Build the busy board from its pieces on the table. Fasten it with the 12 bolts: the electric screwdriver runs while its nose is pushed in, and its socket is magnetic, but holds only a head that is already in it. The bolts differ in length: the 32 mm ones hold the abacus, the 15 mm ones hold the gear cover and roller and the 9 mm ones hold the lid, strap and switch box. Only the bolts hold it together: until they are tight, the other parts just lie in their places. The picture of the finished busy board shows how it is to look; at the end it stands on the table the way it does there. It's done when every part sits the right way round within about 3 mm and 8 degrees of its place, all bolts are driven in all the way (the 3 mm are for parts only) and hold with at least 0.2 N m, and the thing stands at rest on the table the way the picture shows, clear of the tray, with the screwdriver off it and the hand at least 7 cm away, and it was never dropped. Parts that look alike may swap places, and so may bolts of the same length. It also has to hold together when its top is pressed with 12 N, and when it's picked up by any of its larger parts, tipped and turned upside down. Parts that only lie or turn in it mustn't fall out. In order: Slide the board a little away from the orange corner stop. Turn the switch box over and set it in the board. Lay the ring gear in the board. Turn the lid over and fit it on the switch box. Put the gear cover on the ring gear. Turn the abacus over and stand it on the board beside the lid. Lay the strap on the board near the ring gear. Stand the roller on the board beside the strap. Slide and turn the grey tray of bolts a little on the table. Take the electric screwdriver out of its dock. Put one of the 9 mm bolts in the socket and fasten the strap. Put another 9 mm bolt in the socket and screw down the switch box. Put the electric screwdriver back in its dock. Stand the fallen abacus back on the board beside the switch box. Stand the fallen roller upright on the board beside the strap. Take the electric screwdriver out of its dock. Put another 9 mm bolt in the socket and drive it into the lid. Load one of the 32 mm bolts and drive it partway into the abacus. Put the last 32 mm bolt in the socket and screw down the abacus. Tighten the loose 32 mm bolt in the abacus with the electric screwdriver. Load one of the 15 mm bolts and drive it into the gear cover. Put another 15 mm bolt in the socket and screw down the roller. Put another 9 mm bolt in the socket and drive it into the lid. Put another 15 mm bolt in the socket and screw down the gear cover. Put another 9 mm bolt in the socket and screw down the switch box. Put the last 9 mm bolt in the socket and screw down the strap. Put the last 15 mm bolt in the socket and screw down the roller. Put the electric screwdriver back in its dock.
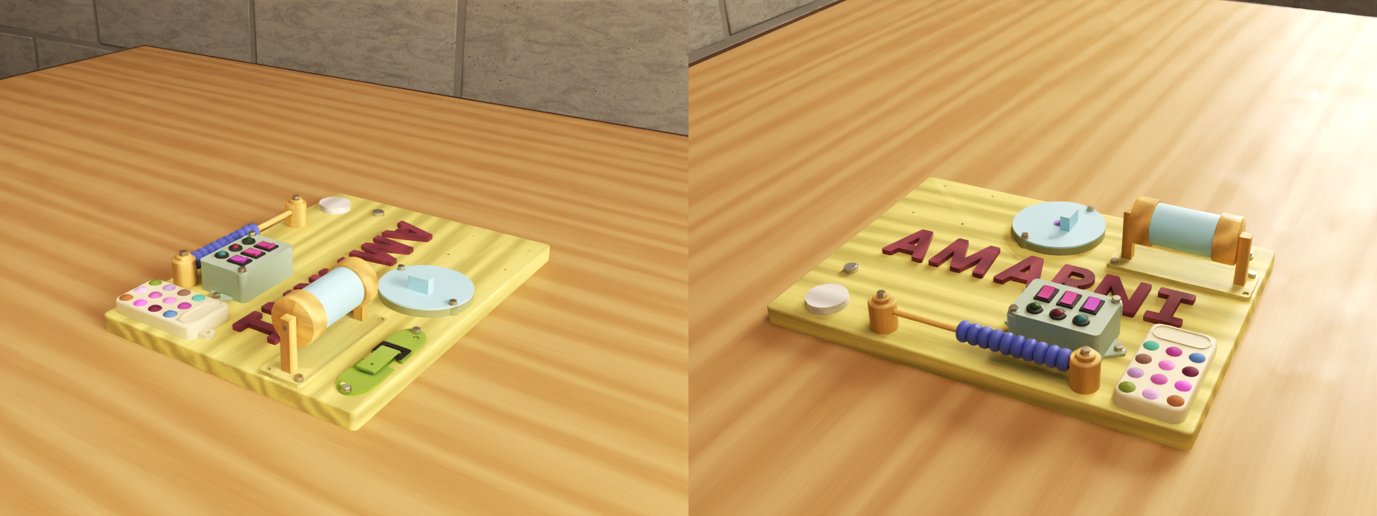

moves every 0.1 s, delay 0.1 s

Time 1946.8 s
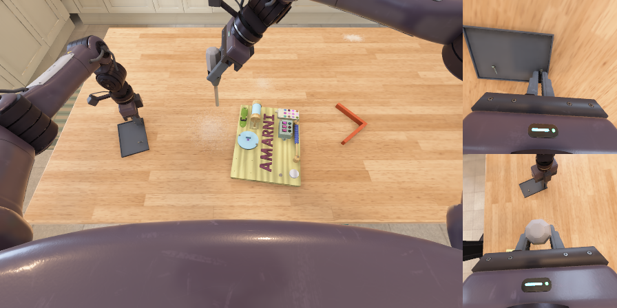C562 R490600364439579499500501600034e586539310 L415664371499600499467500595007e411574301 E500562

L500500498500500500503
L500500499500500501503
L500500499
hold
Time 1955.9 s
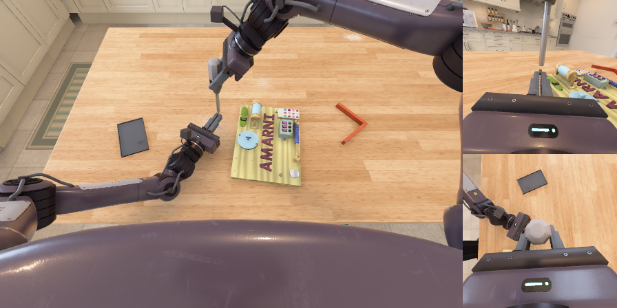C562 R491608364439579499500501600034e586543311 L493643365550500587587501450003e405601276 E500562

hold
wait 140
R501500498
R500503497
R500504497
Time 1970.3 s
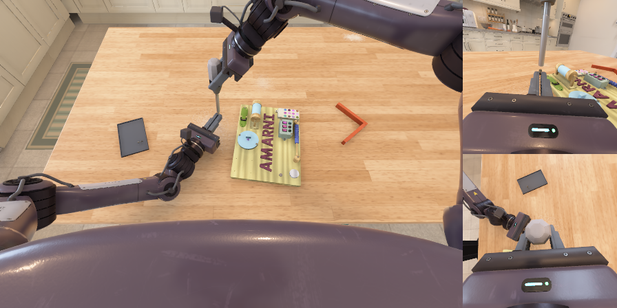C562 R490608363439579499500501600034e586543311 L493643365550500587587501450003e405601276 E500562

R501503498
R501502499
R501502498
R501502498
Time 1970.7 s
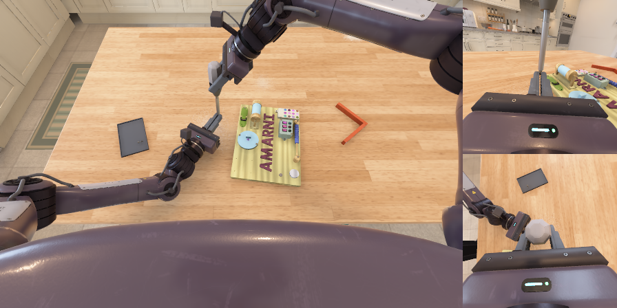C562 R490610363439579499500501600034e586544311 L493643365550500587587501450003e405601276 E500562

R501502498
R500502499
L500497499501500500509
R500499498
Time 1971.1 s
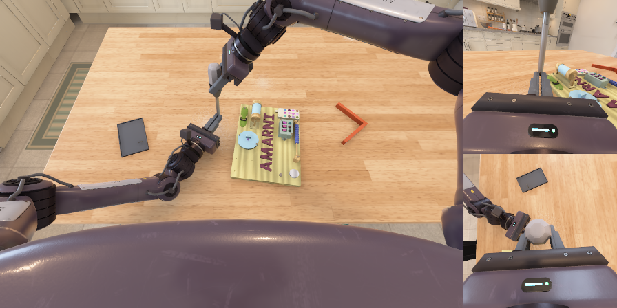C562 R490611363439579500500501600034e586545311 L493644365550501587587501450003e405601276 E500562

R501496498
R502495499
R502496500
R501498501
